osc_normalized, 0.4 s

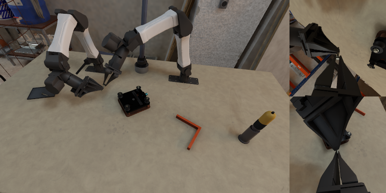R 361 -139 128, -3 79 -61, 90 29 33, 3. L 347 -120 145, 69 -35 -64, -7 85 -53, 10. Camera 841 160 618, -68 -11 -73, -17 99 1

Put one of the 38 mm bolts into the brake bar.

[0.005, 0.001, 0.000, 0.000, -0.004, -0.003, 0.51, 0.003, 0.000, 0.000, 0.000, 0.000, 0.000, 0.99]
